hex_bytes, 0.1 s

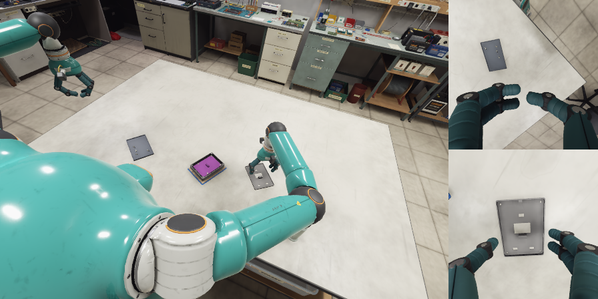R 228 717 531, 1 100 0, 96 -1 28, 82, tips 0 -50 146, 12 49 146, -12 49 146. L -512 478 662, 0 100 0, -96 0 -30, 8, tips 0 13 129, 12 -12 131, -12 -12 131. Base. Camera 1530, 6 74 66, 100 -8 0

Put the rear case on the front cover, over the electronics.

8067FF82780080080058C800800800800800800800800800800800800800800800EF0800800800800800800800800800800800800
